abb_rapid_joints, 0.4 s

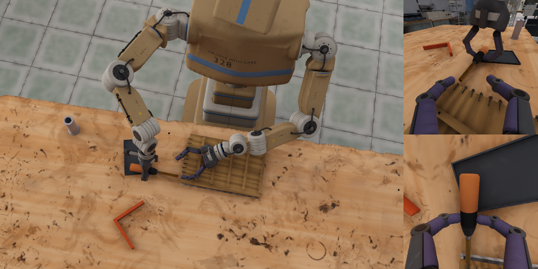R joints 106 29 -117 81 -66 7 -33, 499 -285 17, 14 0 -99, -99 6 -14, 24, tips 0 -23 132, 0 17 129. L joints 50 5 -67 80 -20 -18 137, 475 -158 47, 41 -84 -36, -90 -43 0, 60, tips 0 39 146, 0 -38 147. Torso joints 384. Base. Camera 995 -35 1742, -37 -4 -93, -16 99 2
T_ROB_R: MoveAbsJ [105.8,28.8,-117.4,81.4,-65.6,6.8,-33.4], vmax, fine, tool0;
T_ROB_R: g_MoveTo 23.5;
T_ROB_R: Set_thumb [0.0,-23.4,131.7];
T_ROB_R: Set_index [0.0,16.7,129.2];
T_ROB_L: MoveAbsJ [50.2,4.7,-67.3,79.7,-19.9,-18.4,137.1], vmax, fine, tool0;
T_ROB_L: g_MoveTo 60.3;
T_ROB_L: Set_thumb [0.0,38.5,146.2];
T_ROB_L: Set_index [0.0,-38.3,147.0];
Set_torso [383.7];
Set_base [0.0,0.0,0.0];

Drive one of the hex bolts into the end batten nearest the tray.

T_ROB_R: MoveAbsJ [105.7,28.8,-118.4,82.2,-64.6,6.7,-32.7], vmax, fine, tool0;
T_ROB_R: g_MoveTo 8.6;
T_ROB_R: Set_thumb [0.0,-7.6,123.9];
T_ROB_R: Set_index [0.0,-6.0,111.6];
T_ROB_L: MoveAbsJ [49.8,4.6,-67.6,78.8,-19.3,-17.7,136.5], vmax, fine, tool0;
T_ROB_L: g_MoveTo 60.1;
T_ROB_L: Set_thumb [0.0,38.7,146.0];
T_ROB_L: Set_index [0.0,-37.6,146.2];
Set_torso [388.6];
Set_base [0.1,0.1,0.0];
